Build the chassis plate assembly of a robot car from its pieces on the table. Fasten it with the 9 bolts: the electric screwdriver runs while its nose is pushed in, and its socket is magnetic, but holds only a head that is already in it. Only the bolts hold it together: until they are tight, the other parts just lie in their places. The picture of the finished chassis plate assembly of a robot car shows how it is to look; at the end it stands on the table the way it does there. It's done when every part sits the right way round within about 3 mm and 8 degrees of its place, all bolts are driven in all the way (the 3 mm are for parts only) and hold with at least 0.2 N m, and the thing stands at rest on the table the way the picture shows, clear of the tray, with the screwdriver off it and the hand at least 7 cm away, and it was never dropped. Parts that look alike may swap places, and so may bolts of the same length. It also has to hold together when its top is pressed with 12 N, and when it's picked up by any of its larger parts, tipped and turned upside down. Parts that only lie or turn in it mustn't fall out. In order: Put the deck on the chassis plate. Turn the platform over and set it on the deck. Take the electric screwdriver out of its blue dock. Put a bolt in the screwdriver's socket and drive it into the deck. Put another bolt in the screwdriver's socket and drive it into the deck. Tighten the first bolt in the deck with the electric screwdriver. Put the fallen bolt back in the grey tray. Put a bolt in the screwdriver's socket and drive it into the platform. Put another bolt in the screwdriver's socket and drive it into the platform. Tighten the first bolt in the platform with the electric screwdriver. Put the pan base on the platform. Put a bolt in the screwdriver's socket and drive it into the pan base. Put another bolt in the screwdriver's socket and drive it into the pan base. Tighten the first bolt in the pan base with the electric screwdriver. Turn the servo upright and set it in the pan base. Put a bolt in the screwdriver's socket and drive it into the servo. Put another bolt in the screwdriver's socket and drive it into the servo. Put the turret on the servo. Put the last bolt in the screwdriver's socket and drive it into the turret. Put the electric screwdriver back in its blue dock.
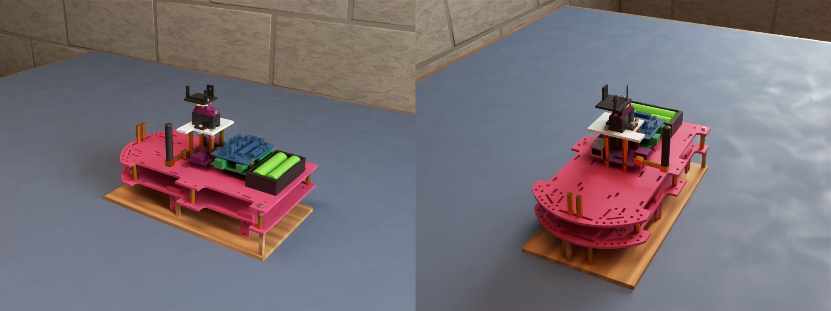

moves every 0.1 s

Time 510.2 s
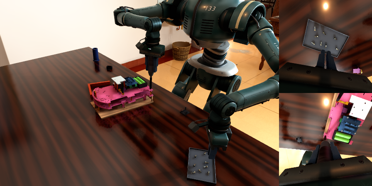C531 R517613493500600500414500552031e478562558 L566648389501600501511499599007e633585421

R500500501
R500500501501496500500
R500500501501483500500
R500501501500471500500
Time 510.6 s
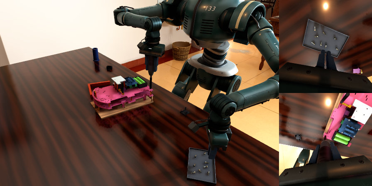C531 R517612493500600501407499536031e478562558 L566648389501600501511499599007e633585421

R500501500500466499500
R500501500501465499500
R500500500501464500500
R500500500500469500500
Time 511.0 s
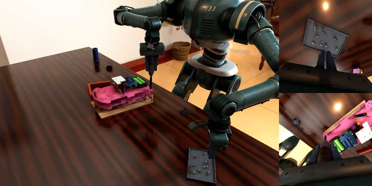C531 R517612493499600501401499485031e478562558 L566648389501600501511499599007e633585421

R500499500500483499500
R500498500500499499500
R500497500500517500500
R501498500500529500500
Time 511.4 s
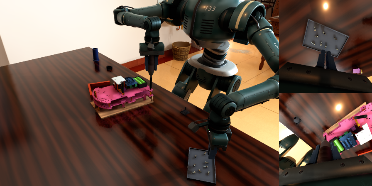C531 R517612493500600501400500493031e478562558 L566648389501600501511499599007e633585421

R501498500500534500500
R500499500500535500500
R500499500500535500500
R501499500500531500500
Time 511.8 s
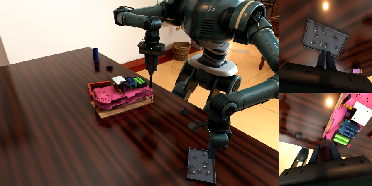C531 R517611493500600501410500543031e478562558 L566648389501600501511499599007e633585421

R501499500500518500500
R500500500
hold
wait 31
R500500500
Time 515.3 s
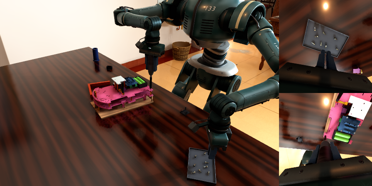C531 R517612493500600501414500552031e478562558 L566648389501600501511499599007e633585421

R500501500
R500502500
hold
R500501500
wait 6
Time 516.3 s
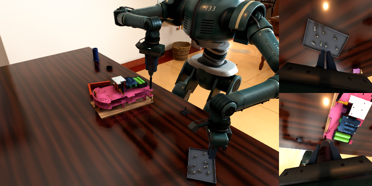C531 R517612493500600501414500552031e478563558 L566648389501600501511499599007e633585421

Re500506500
hold
hold
R500501500
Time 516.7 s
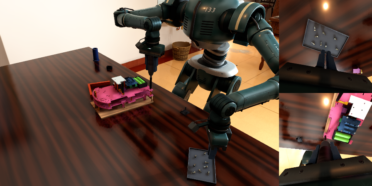C531 R517612493500600501414500552031e478564558 L566648389501600501511499599007e634586420

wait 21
R500502500
R500503500
R500505500
R500505500
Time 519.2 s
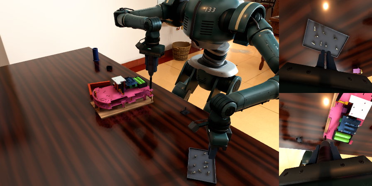C531 R517613493500600501414500552031e478564558 L566648389501600501511499599007e634586420

R500505500
hold
hold
hold
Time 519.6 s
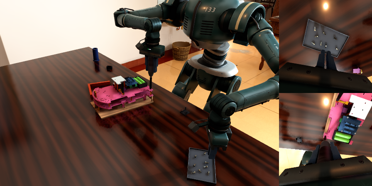C531 R517613493500600501414500552031e478564558 L566648389501600501511499599007e634586420

hold
hold
hold
hold
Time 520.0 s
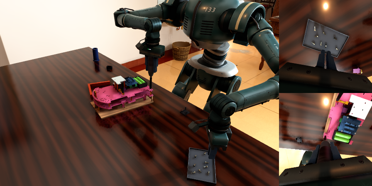C531 R517613493500600501414499552031e478564558 L566648389501600501511499599007e634586421

hold
hold
hold
hold
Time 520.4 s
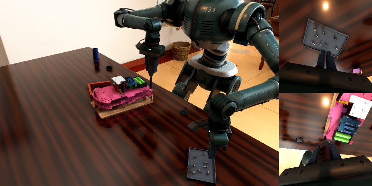C531 R517613493500600501414499552031e478564558 L566648389501600501511499599007e634586421

hold
hold
hold
hold
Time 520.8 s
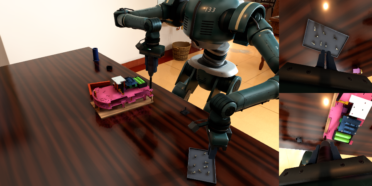C531 R517613493500600501414500552031e478564558 L566648389501600501511499599007e634586420

hold
hold
hold
hold
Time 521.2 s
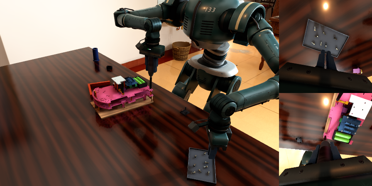C531 R517613493500600501414499552031e478564558 L566648389501600501511499599007e634586420

hold
hold
hold
hold
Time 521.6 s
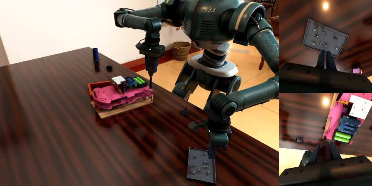C531 R517613493500600501414499552031e478564558 L566648389501600501511499599007e634586420

hold
hold
R500503499
hold
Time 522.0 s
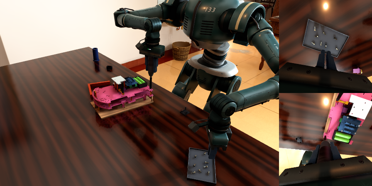C531 R517613493500600501414499552031e478564558 L566648389501600501511499599007e634586420

R501503499
R501503500
R502503501
R500502502
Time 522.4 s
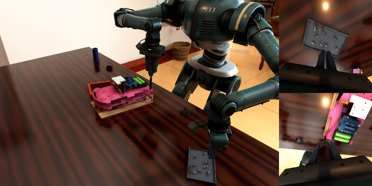C531 R517613493499600501414499552031e478564557 L566648389501600501511499599007e634586420

hold
R499502500
R499503499
R501502499
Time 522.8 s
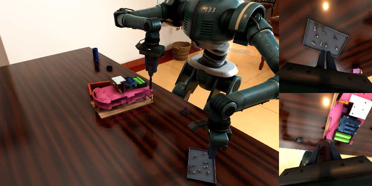C531 R517613493500600501414500552031e478565558 L566648389501600501511499599007e634586420

R502502499
R502502500
R501502502
R500502502
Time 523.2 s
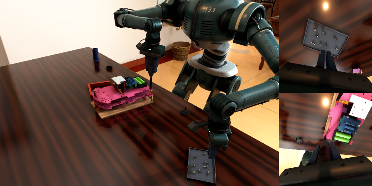C531 R517613493499600501414499552031e478564558 L566648389501600501511499599007e634586420

R499503501
hold
R500502500
hold
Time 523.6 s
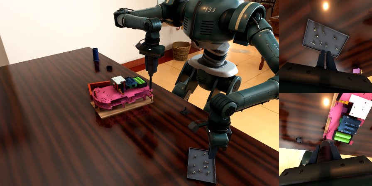C531 R517613493500600500414500552031e478565558 L566648389501600501511499599007e634586420

hold
hold
hold
hold
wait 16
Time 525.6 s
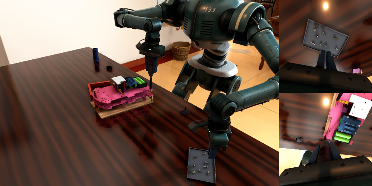C531 R517613493500600501414500552031e478565558 L566648389501600501511499599007e634586420

hold
R500499500 L500505500
R500493500 L500513500500498500500
R501485499 L500518500
R501475498 L500518500
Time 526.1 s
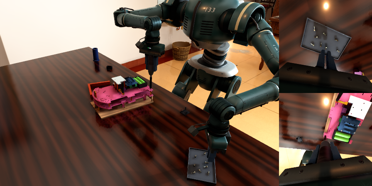C531 R517610493500600501414500552031e478563558 L566653389501600501509499600007e633588421

R503475485 L500514500
R508482467 L501509500
R511489454 L500505500
R512492451 L500502500500499500493
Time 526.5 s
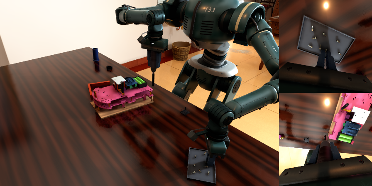C531 R520602481501600501414500552031e483559546 L566657389501600501509499600007e632589422

R511494456
R510496462 L500500500500500500500
R507497471
R505497480
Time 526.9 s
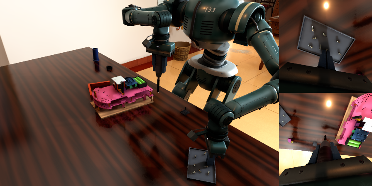C531 R524601464501600502414500552031e492556532 L566657389501600501508499600002e632589422

R502498489
R501499495
hold
hold
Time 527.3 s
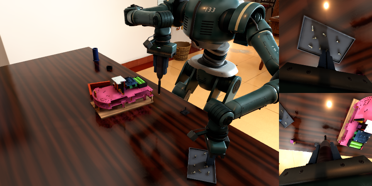C531 R525600461500600501414500552031e494556530 L566657389501600501508499600002e632589422

hold
hold
hold
hold
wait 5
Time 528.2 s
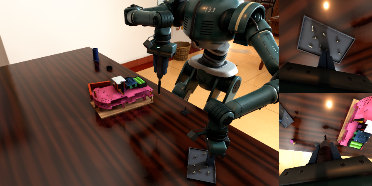C531 R525600461500600501414500552031e494556530 L566657389501600501508499600002e632589422

hold
hold
hold
hold
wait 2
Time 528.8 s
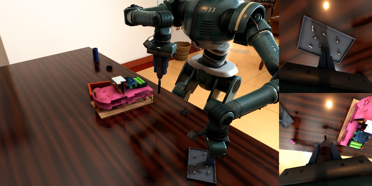C531 R525600461500600501414500552031e494556530 L566657389501600501508499600002e632589422

hold
hold
L500494500
L500485500
L496476507502502504500
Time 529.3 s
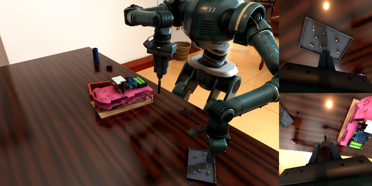C531 R525600461500600501414500552031e494556530 L566653389501600501509499600002e633588421

L490471519505504509500
L482477533509506516500
L475486544512508522500
L472493551513510525500
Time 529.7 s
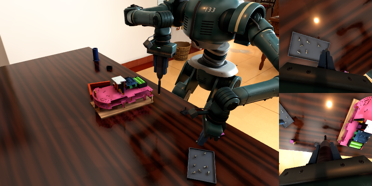C531 R525600461500600501414500552031e494556530 L557644405476596515520489597002e640586422

L472494553513510527500
L471494553512509528500
L471493552511508529500
L471492551510508529500
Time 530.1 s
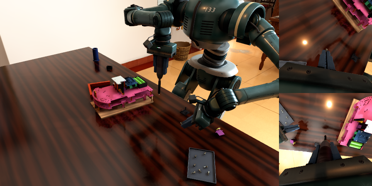C531 R525600461500600501414500552031e494556530 L545642427444575535539486591002e648590426

L473492551510507530500
L474492550509506530500
L476492548508505529500
L479492542506504525500
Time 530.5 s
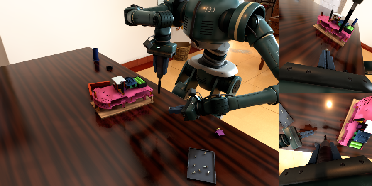C531 R525600461500600501414500552031e494556530 L534638448423540549551494586002e650602434

L482492534505502520500
L483493527504501515500
L483494521502501509500
L484494516
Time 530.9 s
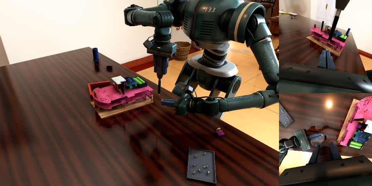C531 R525600461500600501414500552031e494556530 L527635459417523552553500585002e646613443

L486495511500500501500
L491497505
L497499502
hold
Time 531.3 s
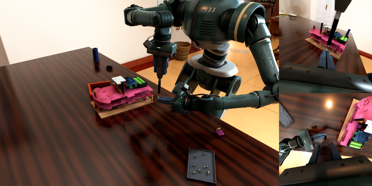C531 R525600461500600501414500552031e494556530 L524634461417522551553501585002e643614443

hold
hold
hold
hold
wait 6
